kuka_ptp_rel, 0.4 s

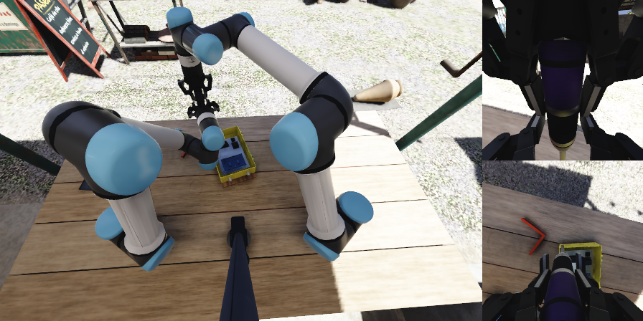R joints 39 34 50 84 90 25, 544 137 315, 0 0 -100, 23 -97 0, 45. L joints 35 20 125 213 138 17, 544 137 268, 93 25 -26, 26 -97 0, 52. Camera -94 -4 847, 50 -3 -87, -6 -100 0

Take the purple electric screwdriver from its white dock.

R: GRIP(34.7)
L: PTP_REL {A1 0.68, A2 -0.33, A3 0.45, A4 -0.17, A5 0.63, A6 0.39}
